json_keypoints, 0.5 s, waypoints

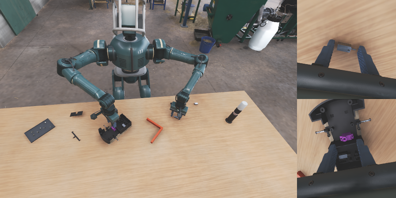R 527 -159 101, 1 -1 -100, -80 -60 0, 42. L 471 286 16, 0 -1 -100, -57 -82 1, 49. Base. Camera 1002 -57 863, -64 15 -75, 16 99 6
{"right": {"points": [525.1, -157.7, 221.2, 551.3, -140.8, 101.2, 501.8, -178.1, 101.1]}, "left": {"points": [470.9, 286.5, 135.5, 451.2, 257.5, 15.7, 490.2, 314.1, 15.3]}, "base": [0.0, 0.0, 0.000]}

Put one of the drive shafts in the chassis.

{"right": {"points": [525.5, -157.8, 221.0, 551.6, -140.9, 101.0, 502.1, -178.2, 101.0]}, "left": {"points": [470.7, 285.9, 135.3, 453.6, 261.0, 15.5, 487.3, 309.3, 15.1]}, "base": [0.0, -0.2, 0.000]}
